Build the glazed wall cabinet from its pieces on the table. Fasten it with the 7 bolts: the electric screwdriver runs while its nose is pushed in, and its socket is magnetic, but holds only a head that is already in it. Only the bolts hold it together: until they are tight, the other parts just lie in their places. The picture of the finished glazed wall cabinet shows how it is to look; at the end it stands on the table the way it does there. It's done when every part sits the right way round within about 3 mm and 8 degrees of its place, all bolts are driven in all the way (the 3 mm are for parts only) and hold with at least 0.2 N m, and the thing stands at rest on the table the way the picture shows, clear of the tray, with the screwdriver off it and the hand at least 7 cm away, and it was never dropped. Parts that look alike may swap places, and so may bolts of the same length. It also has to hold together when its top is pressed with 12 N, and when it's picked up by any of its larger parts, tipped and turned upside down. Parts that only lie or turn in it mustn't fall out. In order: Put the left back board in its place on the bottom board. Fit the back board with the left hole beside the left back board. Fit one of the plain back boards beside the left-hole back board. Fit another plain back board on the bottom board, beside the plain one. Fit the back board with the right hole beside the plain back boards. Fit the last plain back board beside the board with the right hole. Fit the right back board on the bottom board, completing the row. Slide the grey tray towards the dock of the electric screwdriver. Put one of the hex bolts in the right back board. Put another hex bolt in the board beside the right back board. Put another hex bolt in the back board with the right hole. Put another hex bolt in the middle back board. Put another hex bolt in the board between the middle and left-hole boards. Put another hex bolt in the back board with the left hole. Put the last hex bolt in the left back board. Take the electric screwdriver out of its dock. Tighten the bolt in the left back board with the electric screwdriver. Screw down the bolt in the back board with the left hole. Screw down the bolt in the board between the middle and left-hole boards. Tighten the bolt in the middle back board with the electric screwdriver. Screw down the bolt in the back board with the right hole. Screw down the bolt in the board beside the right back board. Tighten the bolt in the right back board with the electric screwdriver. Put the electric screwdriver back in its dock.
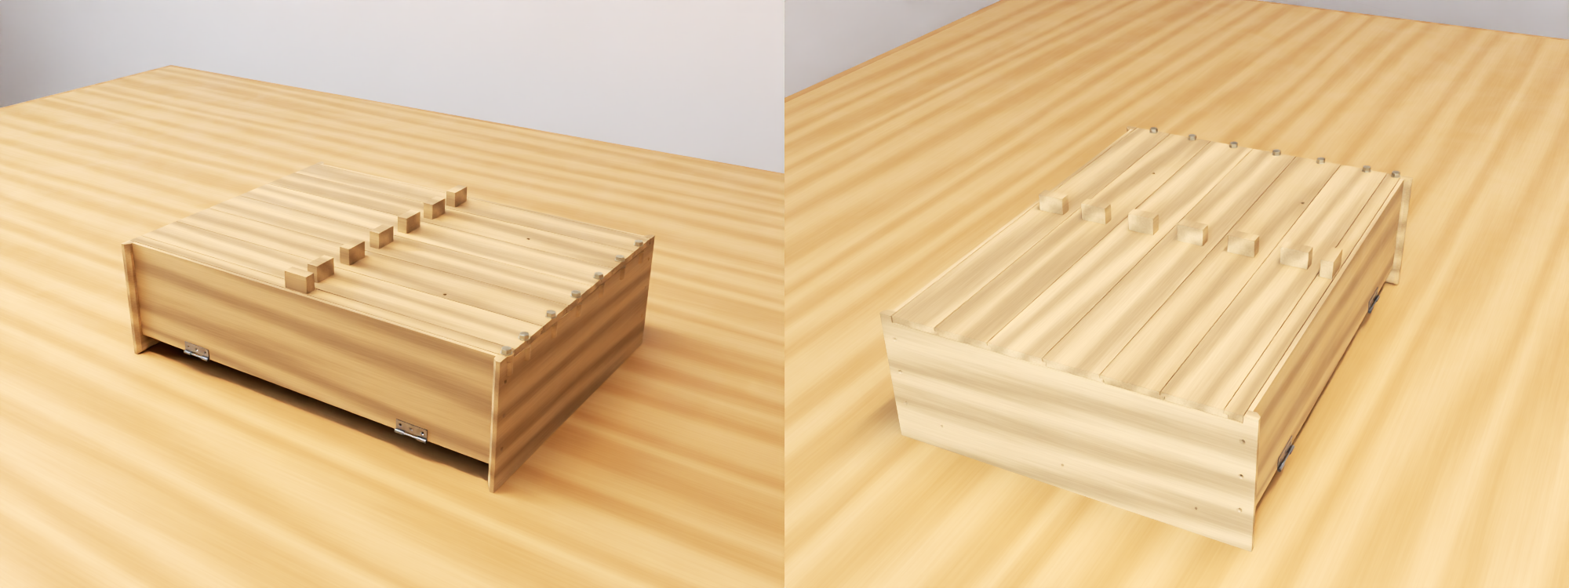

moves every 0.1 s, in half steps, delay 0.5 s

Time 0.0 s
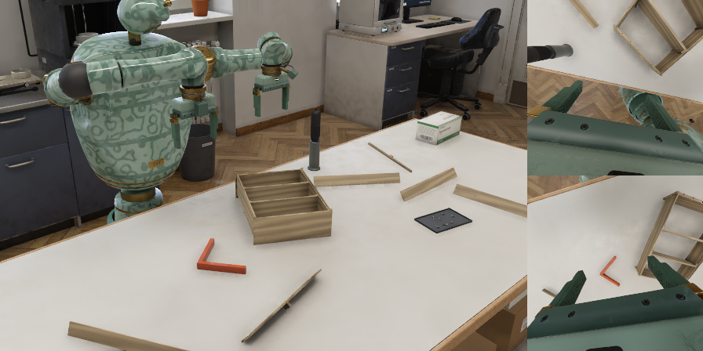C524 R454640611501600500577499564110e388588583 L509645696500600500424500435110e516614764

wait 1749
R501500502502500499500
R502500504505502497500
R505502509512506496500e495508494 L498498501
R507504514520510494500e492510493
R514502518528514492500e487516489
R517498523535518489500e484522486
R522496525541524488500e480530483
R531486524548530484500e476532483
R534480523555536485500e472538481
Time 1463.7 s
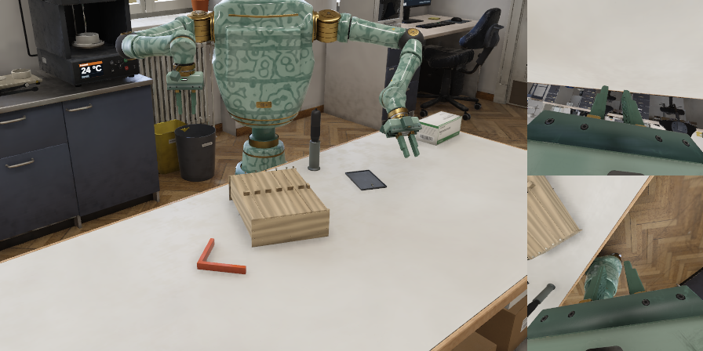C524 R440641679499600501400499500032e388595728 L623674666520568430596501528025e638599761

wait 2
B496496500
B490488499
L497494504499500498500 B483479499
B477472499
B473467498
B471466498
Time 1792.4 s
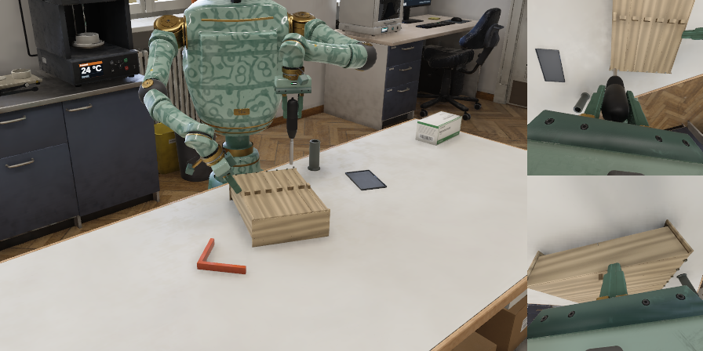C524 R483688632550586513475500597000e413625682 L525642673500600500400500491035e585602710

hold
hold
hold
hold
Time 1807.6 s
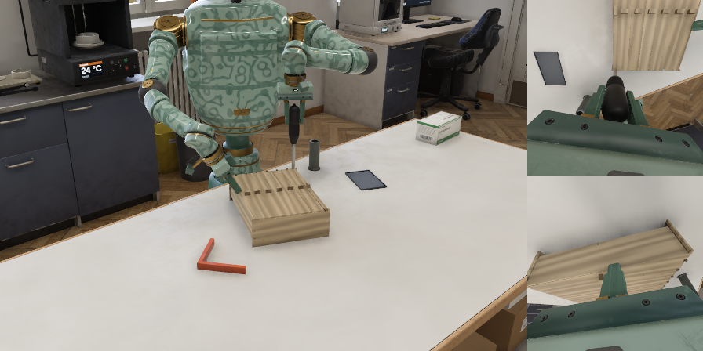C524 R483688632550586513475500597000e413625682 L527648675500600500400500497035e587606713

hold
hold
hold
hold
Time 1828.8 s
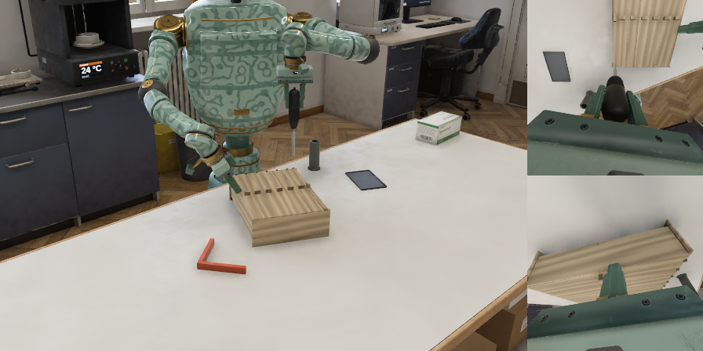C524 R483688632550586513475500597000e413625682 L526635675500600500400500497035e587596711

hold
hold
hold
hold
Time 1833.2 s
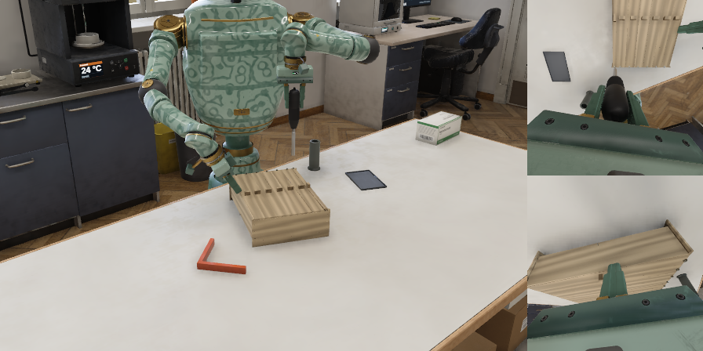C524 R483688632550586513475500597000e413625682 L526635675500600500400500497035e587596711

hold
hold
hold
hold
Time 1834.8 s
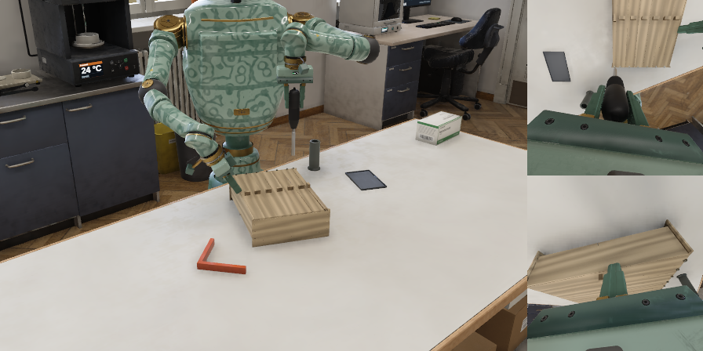C524 R483688632550586513475500597000e413625682 L526635675500600500400500497035e587596711

hold
hold
hold
hold
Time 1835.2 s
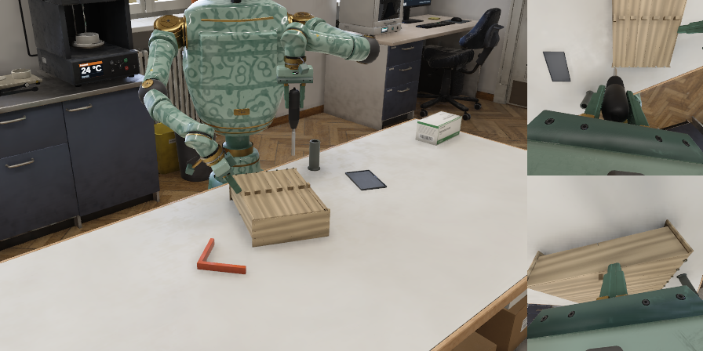C524 R483688632550586513475500597000e413625682 L526635675500600500400500497035e587596711

hold
hold
hold
hold
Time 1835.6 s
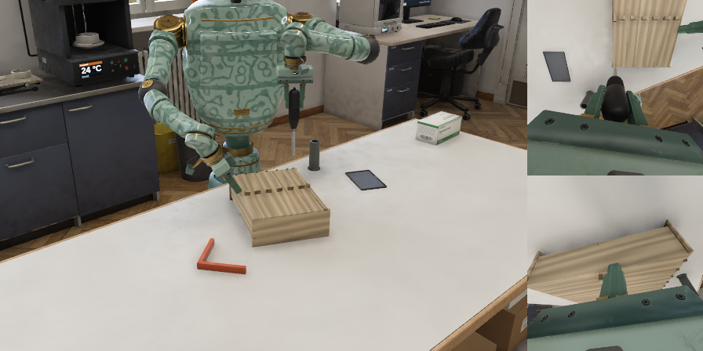C524 R483688632550586513475500597000e413625682 L526635675500600500400500497035e587596711

hold
hold
hold
hold
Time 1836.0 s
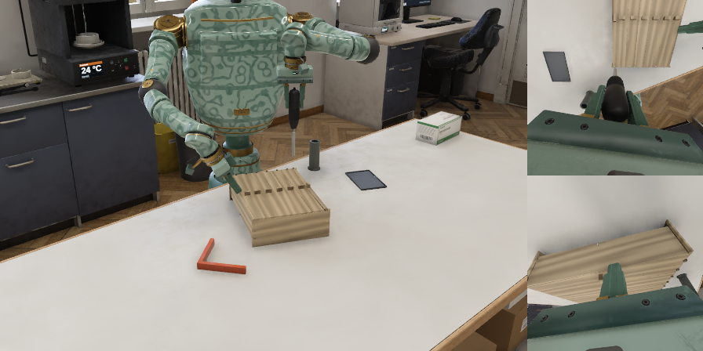C524 R483688632550586513475500597000e413625682 L526635675500600500400500497035e587596711

hold
hold
hold
hold
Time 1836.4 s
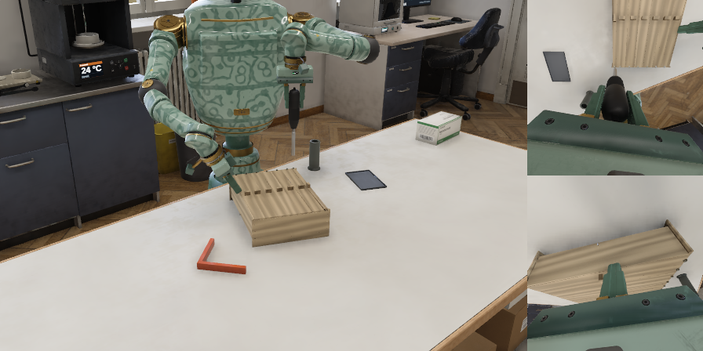C524 R483688632550586513475500597000e413625682 L526635675500600500400500497035e587596711

hold
hold
hold
hold
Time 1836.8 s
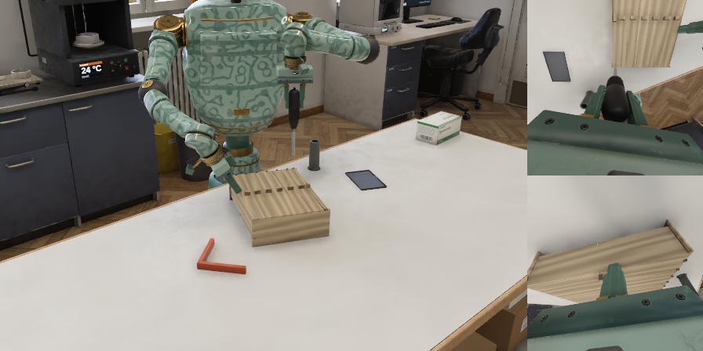C524 R483688632550586513475500597000e413625682 L526635675500600500400500497035e587596711

hold
hold
hold
hold
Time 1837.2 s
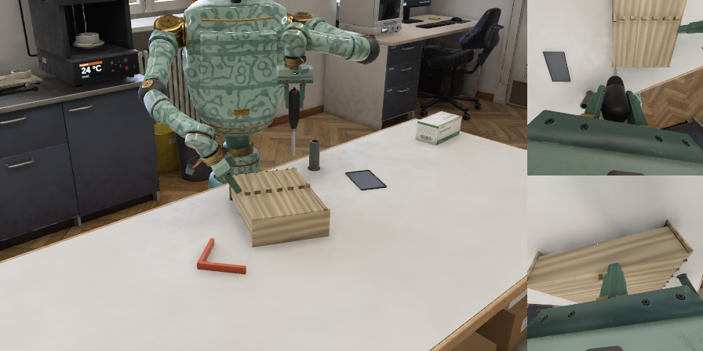C524 R483688632550586513475500597000e413625682 L526635675500600500400500497035e587596711

hold
hold
hold
hold
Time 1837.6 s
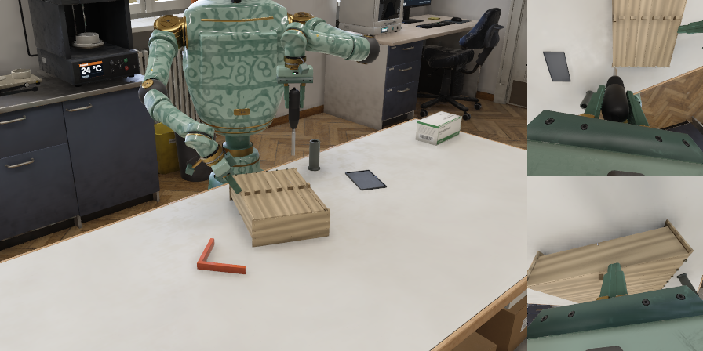C524 R483688632550586513475500597000e413625682 L526635675500600500400500497035e587596711

hold
hold
hold
hold
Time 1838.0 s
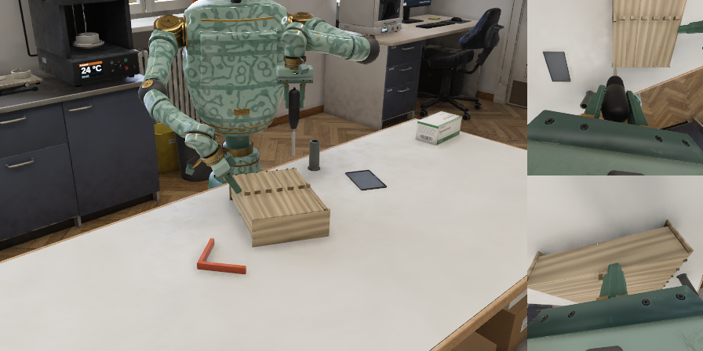C524 R483688632550586513475500597000e413625682 L526635675500600500400500497035e587596711

hold
hold
hold
hold
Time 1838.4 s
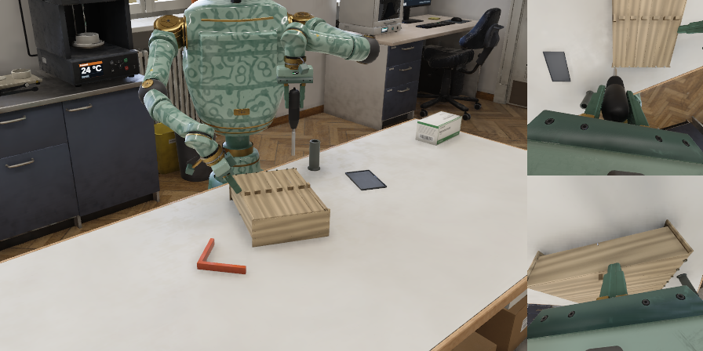C524 R483688632550586513475500597000e413625682 L526635675500600500400500497035e587596711

hold
hold
hold
hold
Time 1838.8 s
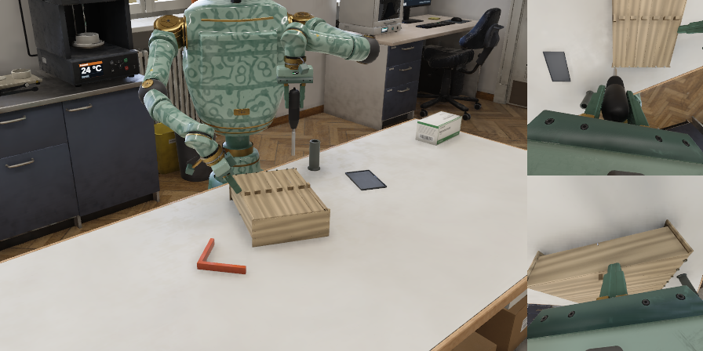C524 R483688632550586513475500597000e413625682 L526635675500600500400500497035e587596711

hold
hold
hold
hold
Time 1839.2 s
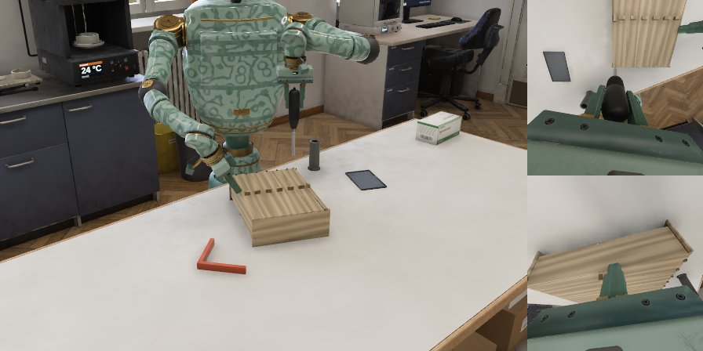C524 R483688632550586513475500597000e413625682 L526635675500600500400500497035e587596711

hold
hold
hold
hold
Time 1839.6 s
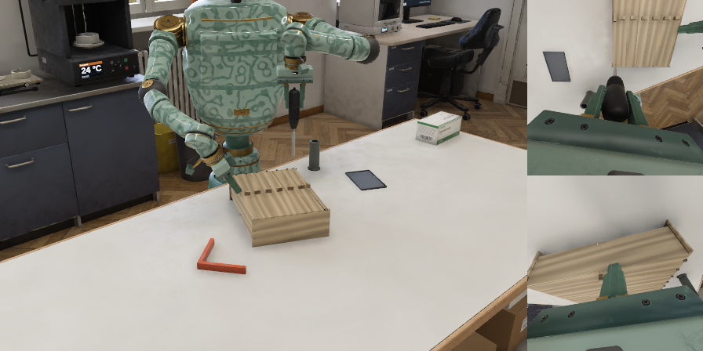C524 R483688632550586513475500597000e413625682 L526635675500600500400500497035e587596711

hold
hold
hold
hold
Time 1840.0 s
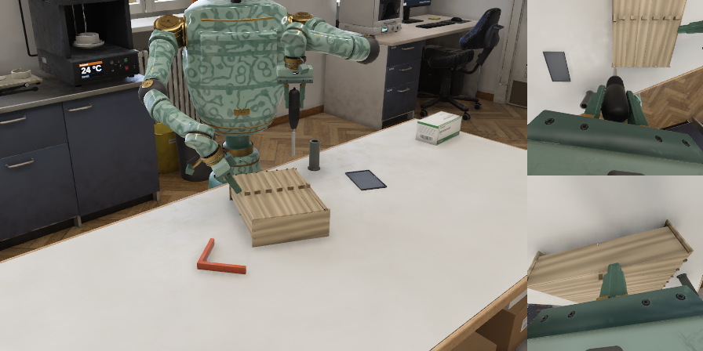C524 R483688632550586513475500597000e413625682 L526635675500600500400500497035e587596711

hold
hold
hold
hold
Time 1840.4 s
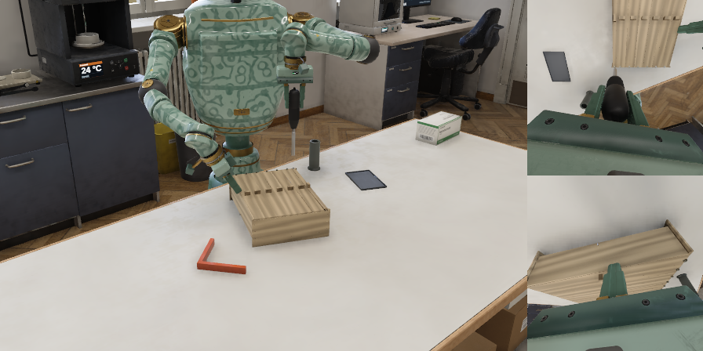C524 R483688632550586513475500597000e413625682 L526635675500600500400500497035e587596711

hold
hold
hold
hold
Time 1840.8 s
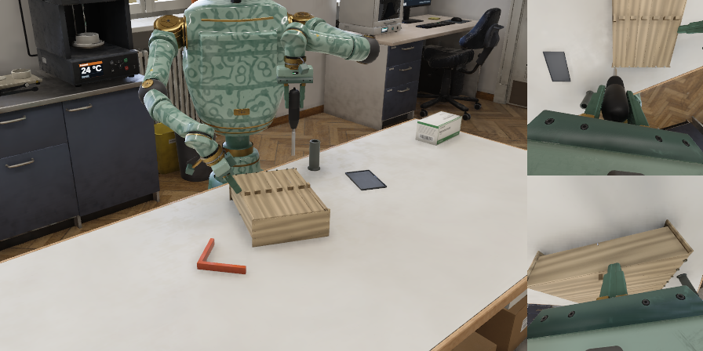C524 R483688632550586513475500597000e413625682 L526635675500600500400500497035e587596711

hold
hold
hold
hold
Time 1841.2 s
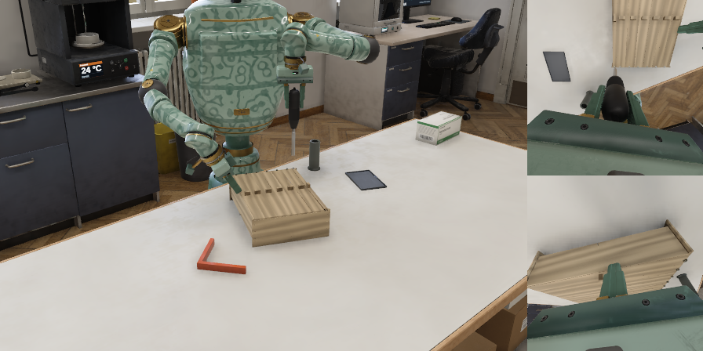C524 R483688632550586513475500597000e413625682 L526635675500600500400500497035e587596711

hold
hold
hold
hold
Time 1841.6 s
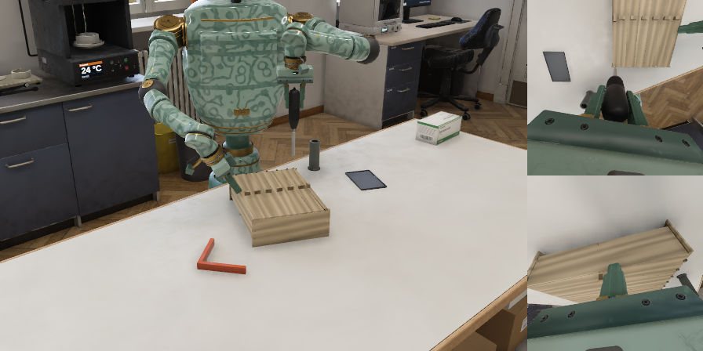C524 R483688632550586513475500597000e413625682 L526635675500600500400500497035e587596711

hold
hold
hold
hold
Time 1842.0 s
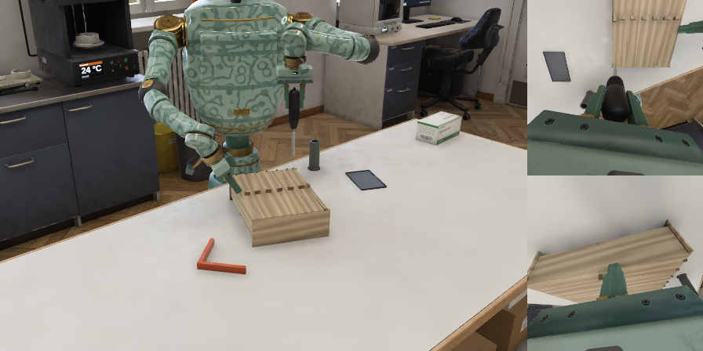C524 R483688632550586513475500597000e413625682 L526635675500600500400500497035e587596711

R501504502
R501494502 L496496502
R501478502 L494496501500498500500
R499458503 L491494500500496500500
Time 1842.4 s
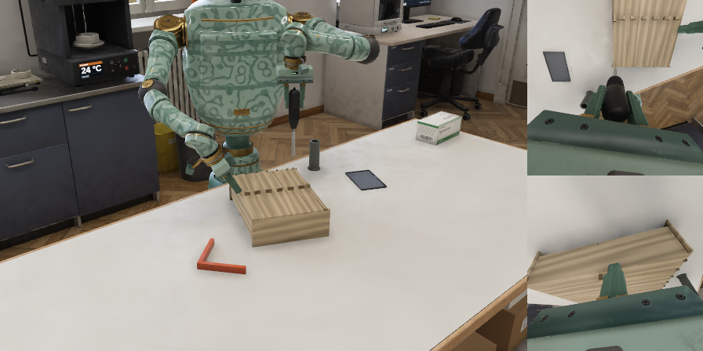C524 R483688632550586513475500597000e413625682 L526635675500600500400500497035e587596711

R494448505 L489492501500496500500
R476450510499498507500 L486492503500496500500
R454456515496498513500e447466494 L486492503500494500500
R431468523493496522500 L483492502498494501500
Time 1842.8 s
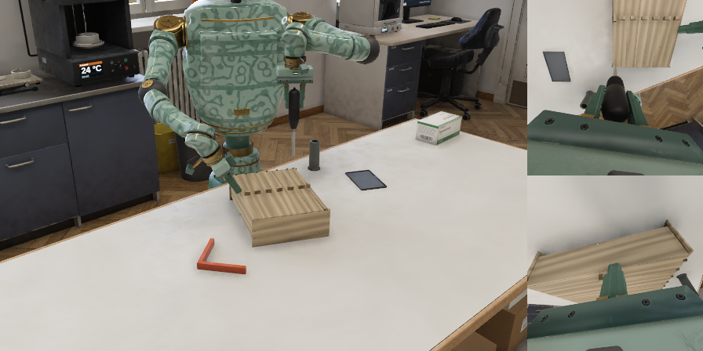C524 R483688632549586514475499597000e413625682 L526635675500600500400500497035e587596711

R412482530493496526500 L481492503498494501500
R402490533492496529500 L479492504500494500500
R400492534492494529500 L479490502500494500500
R400494534492494529500 L481492503500494500500
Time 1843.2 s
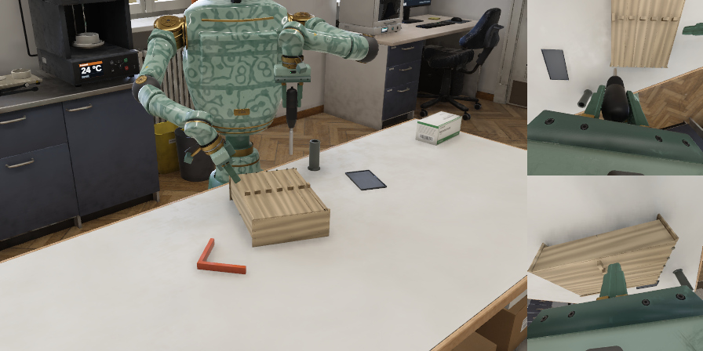C524 R480678634546588513474500597000e404619681 L524634675500600500400500493035e585594709

R402494533492496529500 L486494503498494501500
R410494531494496528500 L488494502498494501500
R422492527495496525500 L488494502500496500500
R439494521496496518500 L489496501500496500500
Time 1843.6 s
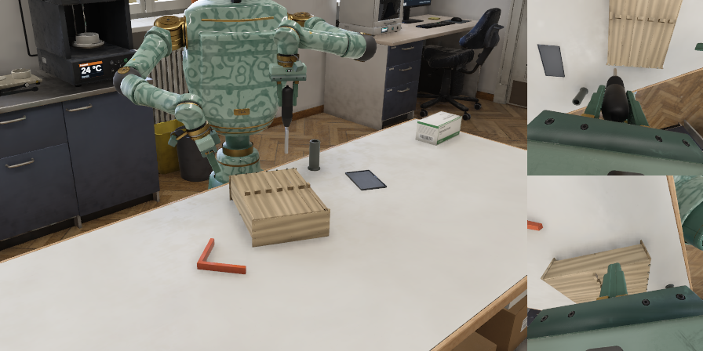C524 R464674639531595508472501596000e393614682 L520633675500600499401500489035e583593708

R456496514496498513500 L492496502
R477496508498498510500 L496496502500498500500
R493498504
hold
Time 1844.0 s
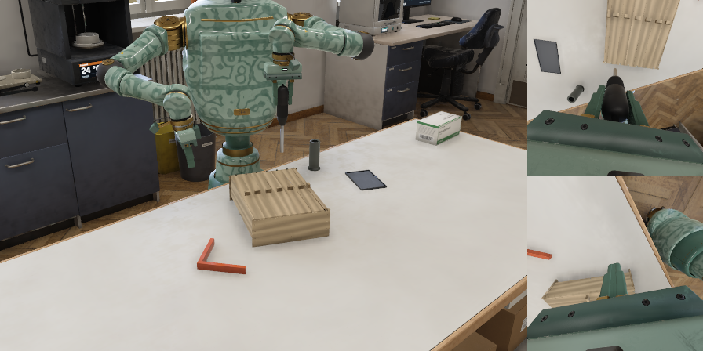C524 R442672646509600503469500595000e377608688 L516632676500600499401500484035e581591706

hold
hold
hold
hold
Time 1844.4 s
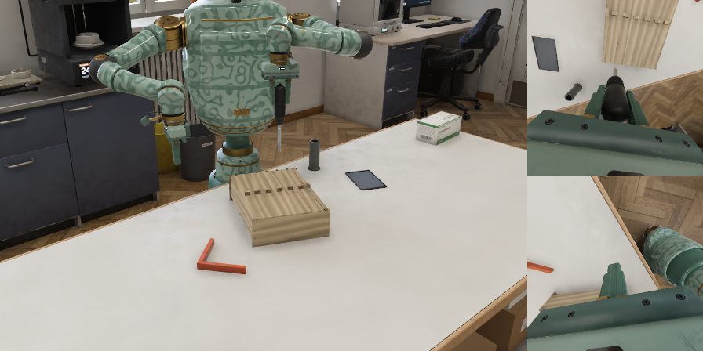C524 R434672649501600500467500594000e374606690 L515632676500600499401500483035e580591705

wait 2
B497502502
B490508507
B481514513
L504494507 B472520519
B465525523
